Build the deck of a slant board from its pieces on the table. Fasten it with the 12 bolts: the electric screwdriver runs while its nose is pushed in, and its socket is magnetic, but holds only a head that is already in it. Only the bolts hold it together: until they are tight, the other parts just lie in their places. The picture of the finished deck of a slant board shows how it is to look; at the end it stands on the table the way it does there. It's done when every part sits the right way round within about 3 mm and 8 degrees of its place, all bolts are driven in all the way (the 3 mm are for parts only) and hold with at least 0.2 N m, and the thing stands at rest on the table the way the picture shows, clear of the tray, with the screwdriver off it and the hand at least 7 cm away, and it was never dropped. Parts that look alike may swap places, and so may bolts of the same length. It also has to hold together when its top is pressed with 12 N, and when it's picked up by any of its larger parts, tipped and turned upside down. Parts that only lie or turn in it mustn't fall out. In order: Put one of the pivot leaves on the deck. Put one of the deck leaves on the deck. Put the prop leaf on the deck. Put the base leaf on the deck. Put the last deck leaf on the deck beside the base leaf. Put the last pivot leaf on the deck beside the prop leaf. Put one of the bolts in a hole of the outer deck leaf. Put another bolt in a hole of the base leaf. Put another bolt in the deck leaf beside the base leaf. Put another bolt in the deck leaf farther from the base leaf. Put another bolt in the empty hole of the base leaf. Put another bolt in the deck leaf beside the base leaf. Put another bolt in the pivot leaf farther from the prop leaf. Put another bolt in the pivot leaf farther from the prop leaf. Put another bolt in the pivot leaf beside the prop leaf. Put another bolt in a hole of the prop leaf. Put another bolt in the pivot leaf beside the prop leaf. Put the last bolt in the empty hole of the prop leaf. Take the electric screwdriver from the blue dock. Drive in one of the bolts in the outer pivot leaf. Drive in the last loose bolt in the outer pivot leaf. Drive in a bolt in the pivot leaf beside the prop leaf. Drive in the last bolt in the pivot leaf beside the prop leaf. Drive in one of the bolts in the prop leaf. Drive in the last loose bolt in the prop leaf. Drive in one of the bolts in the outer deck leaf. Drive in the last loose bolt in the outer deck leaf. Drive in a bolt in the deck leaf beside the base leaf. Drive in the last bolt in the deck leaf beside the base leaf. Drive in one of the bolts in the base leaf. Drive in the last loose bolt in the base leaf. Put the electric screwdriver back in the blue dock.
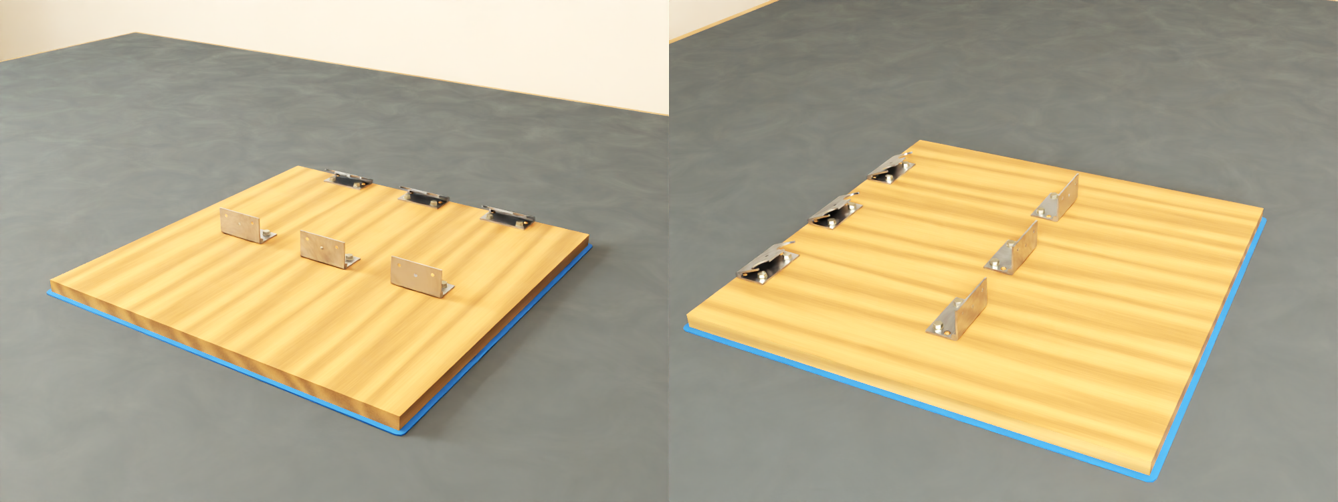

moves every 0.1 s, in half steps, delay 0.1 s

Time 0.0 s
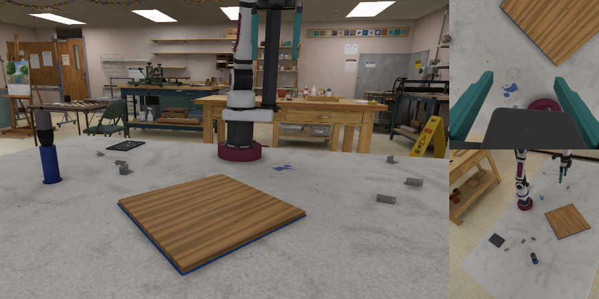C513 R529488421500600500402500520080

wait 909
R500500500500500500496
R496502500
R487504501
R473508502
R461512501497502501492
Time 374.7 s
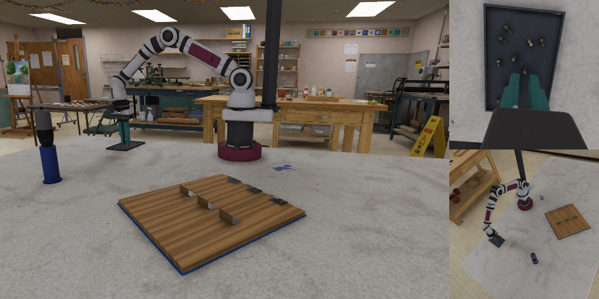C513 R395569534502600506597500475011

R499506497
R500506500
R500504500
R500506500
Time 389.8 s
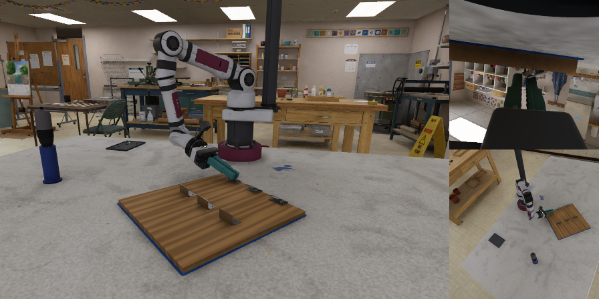C513 R509564429571530436566503575005

hold
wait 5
R500500500502500501500
R501498498506500501500
R501498498506500501500
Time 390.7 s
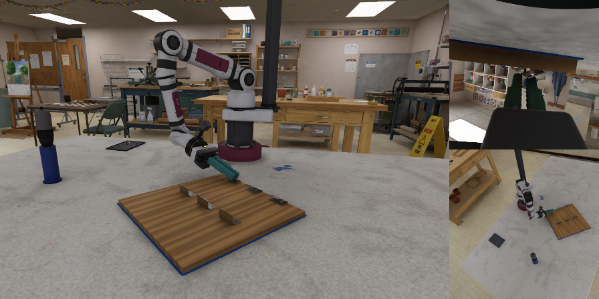C513 R510564429571532437566502575005

hold
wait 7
R500502500
R500504500
R500504500
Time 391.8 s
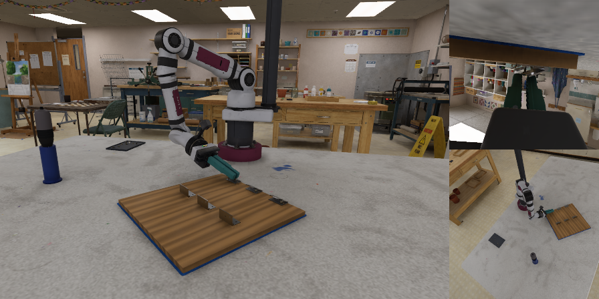C513 R510564429571533438566501575005

R500504500
hold
hold
hold
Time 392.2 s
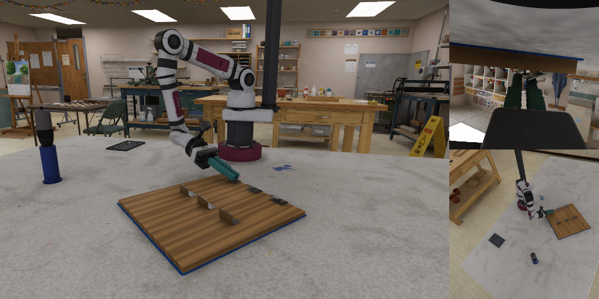C513 R510565429571533438566501575005

hold
hold
hold
hold
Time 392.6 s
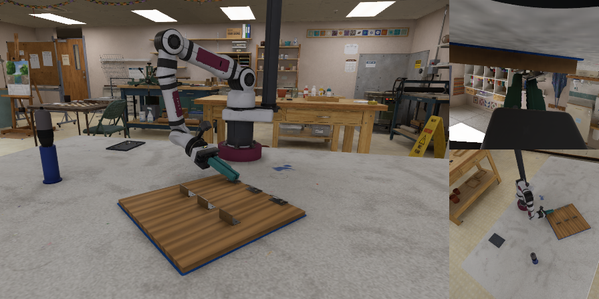C513 R510565429571533438566501575005

hold
R500500500500500500506
hold
hold
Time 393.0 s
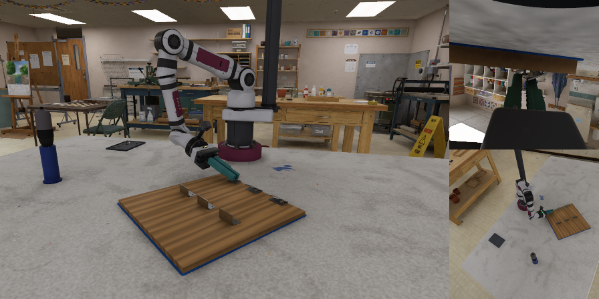C513 R510565429571533438566501575008

hold
hold
hold
hold
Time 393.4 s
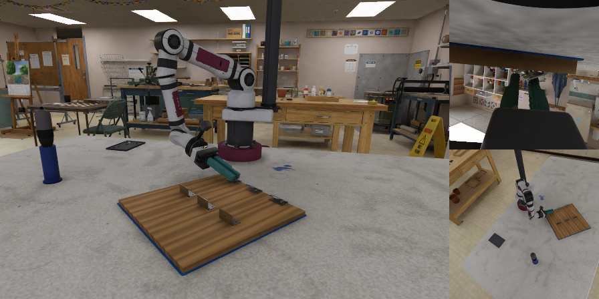C513 R510565429571533438566501575011

hold
hold
hold
hold
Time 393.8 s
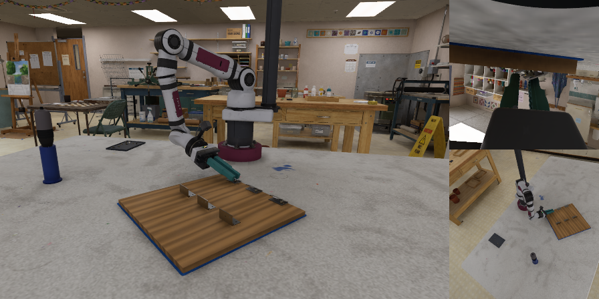C513 R510565429571533438566501575011

hold
hold
hold
hold
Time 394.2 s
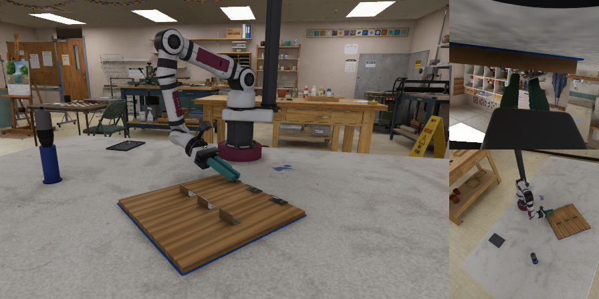C513 R510565429571533438566501575011

hold
hold
hold
hold
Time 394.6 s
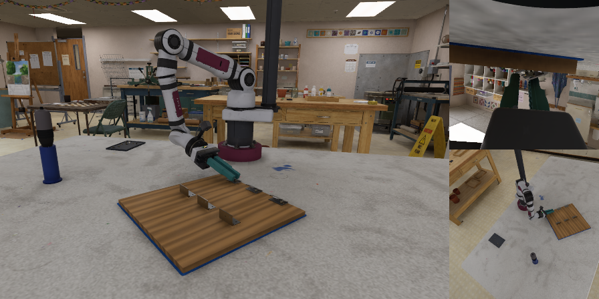C513 R510565429571533438566501575011

hold
hold
hold
hold
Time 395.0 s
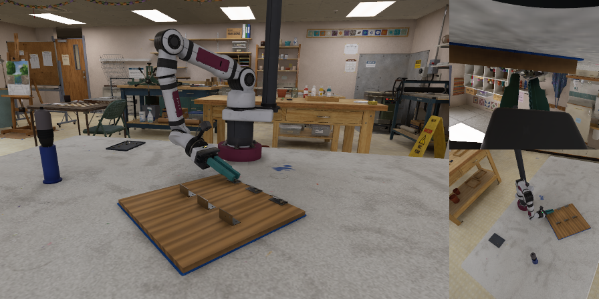C513 R510565429571533438566501575011

hold
hold
hold
hold
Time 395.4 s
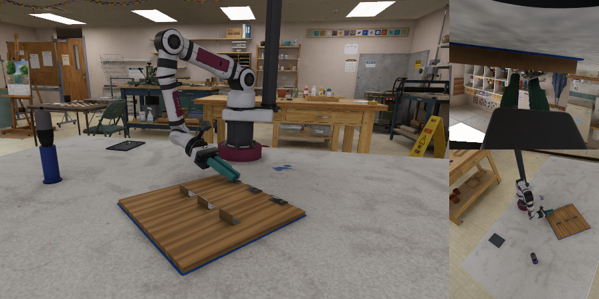C513 R510565429571533438566501575011

hold
hold
hold
hold
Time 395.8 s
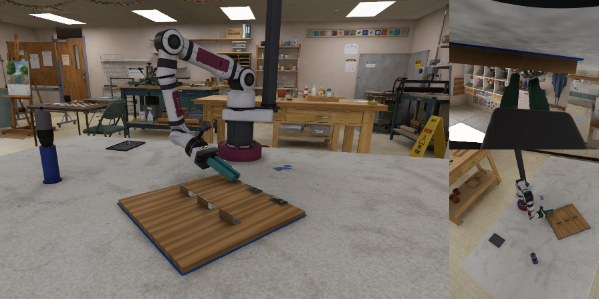C513 R510565429571533438566501575011

hold
hold
hold
hold
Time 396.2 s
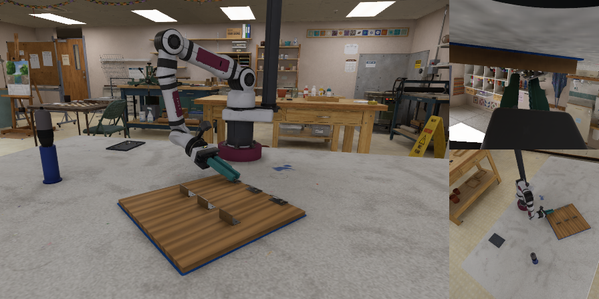C513 R510565429571533438566501575011

hold
hold
hold
hold
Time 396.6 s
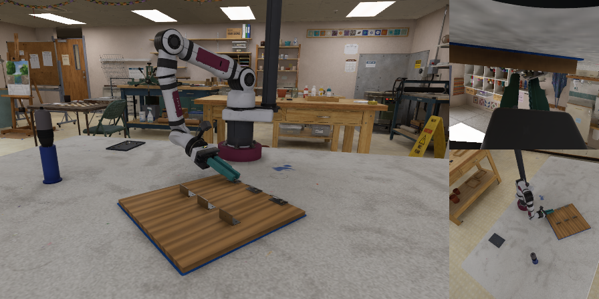C513 R510565429571533438566501575011

hold
hold
hold
hold
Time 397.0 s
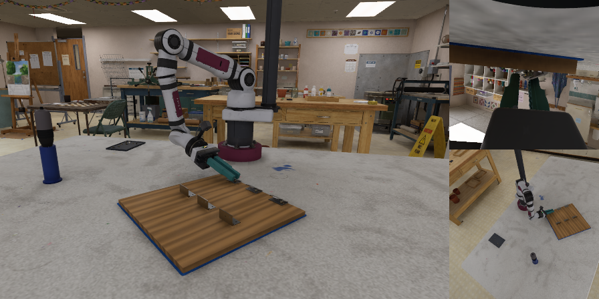C513 R510565429571533438566501575011

hold
hold
hold
hold
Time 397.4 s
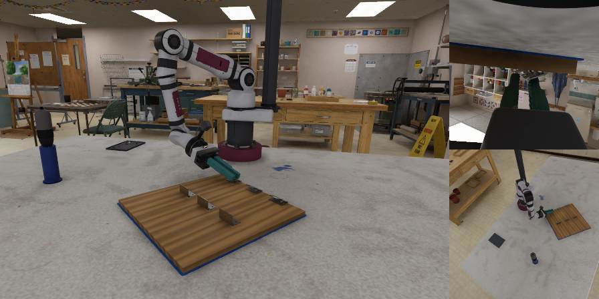C513 R510565429571533438566501575011

hold
hold
hold
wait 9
R500492500
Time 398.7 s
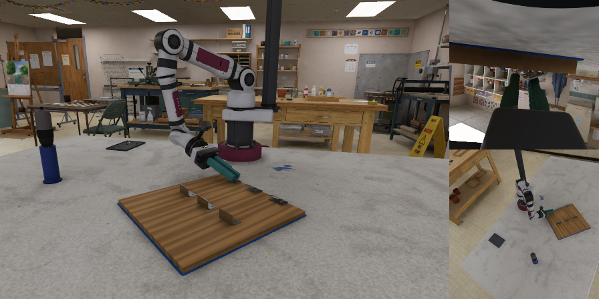C513 R510565429571533438566501575011

R500484500
R496478500
R490474502499500502500
R479476504499502508500
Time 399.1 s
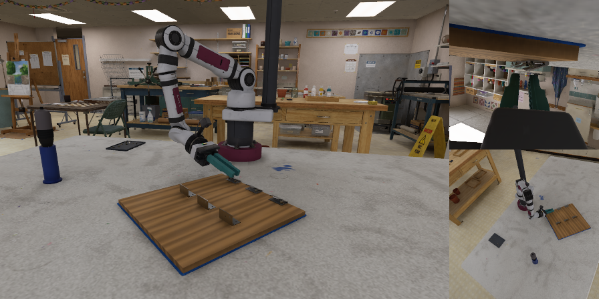C513 R509561429571533437566501575011

R465480507499502513500
R448482510499502517500
R433484515500504522500
R420482520502504527500
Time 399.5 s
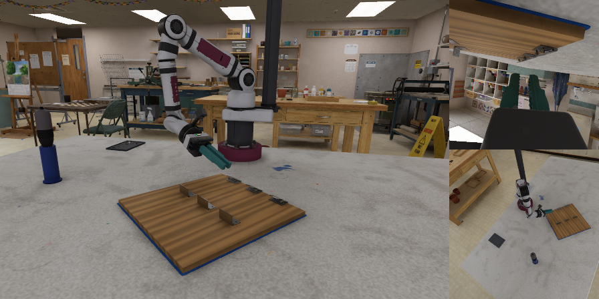C513 R499557431565540436567509574011

R408480526503504529500
R405482534506504533500
R405484540510506533500
R403488544511506531500
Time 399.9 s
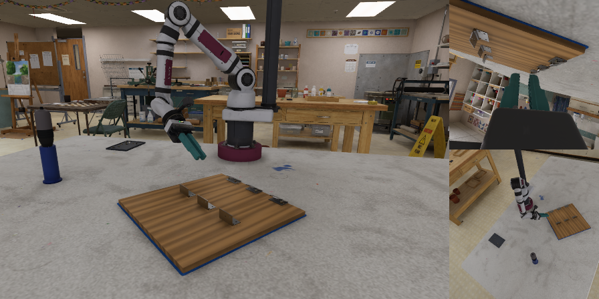C513 R480552438552556436566522572011

R404492548513504531500
R405496551515504530500
R405498551518506529500
R406500553519506528500
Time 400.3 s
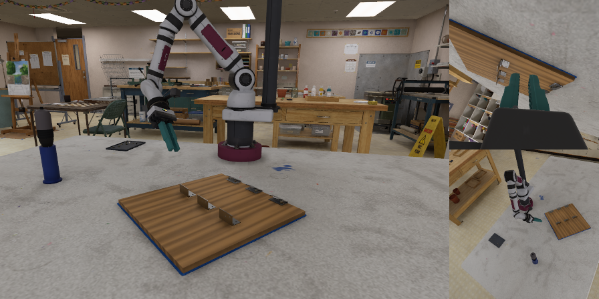C513 R459551449535572440563529572011

R408504559520506526500
R409506561522504525500
R410508564524504521500
R413510567523504518500
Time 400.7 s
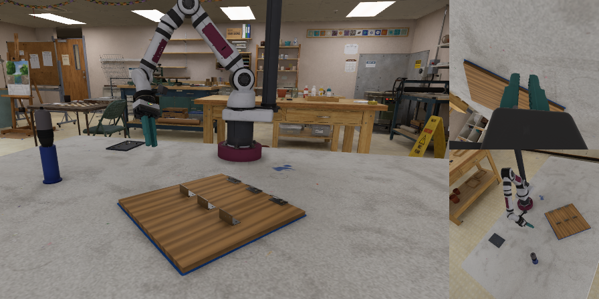C513 R439551463519585451560529574011

R416512571523504518500
R419512574523506516500
R422514576522506514500
R425516579522504514500
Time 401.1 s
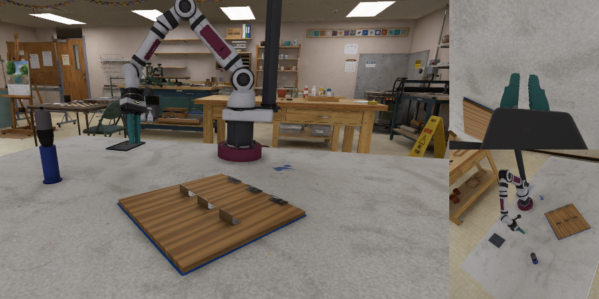C513 R421553479508593465560524576011

R428516582523504512500
R433518587524504510500
R438520589523504508500
R443520589523504508500
